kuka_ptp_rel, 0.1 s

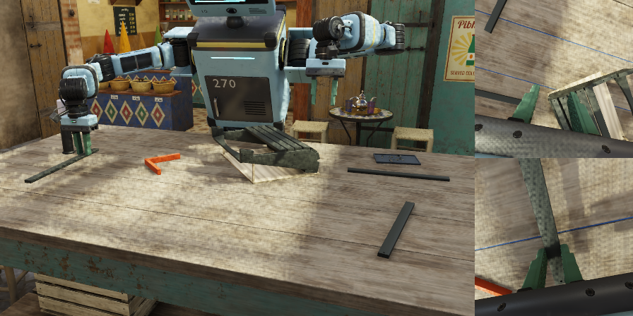R joints 106 51 -83 73 86 -85 25, 589 -398 73, 0 4 -100, -7 -100 -4, 22. L joints 150 71 -108 115 94 -85 43, 485 370 255, 26 0 -97, 0 -100 0, 44. Torso joints 383. Base. Camera 1761 464 498, -91 -26 -32, -27 96 -1

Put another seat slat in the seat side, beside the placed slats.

R: PTP_REL {A1 -0.05, A2 0.29, A3 0.30, A4 1.01, A5 0.14, A6 -0.07, A7 -3.31}
R: GRIP(0.5)
